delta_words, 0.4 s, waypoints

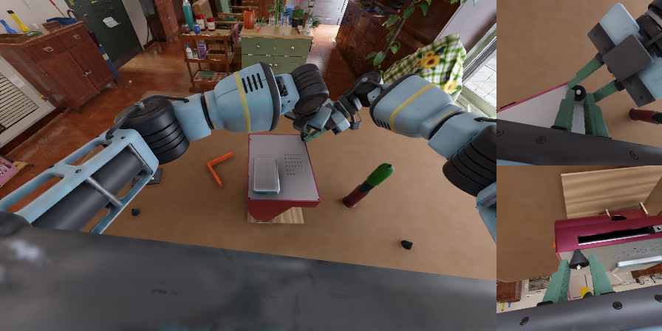R 204 397 439, -69 72 -10, 15 0 -99, 28. L 188 351 425, 32 84 44, 81 0 -59, 15. Base. Camera 605, 0 79 61, 100 0 0

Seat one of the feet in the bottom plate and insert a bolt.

R right 0 close 3 B500500500
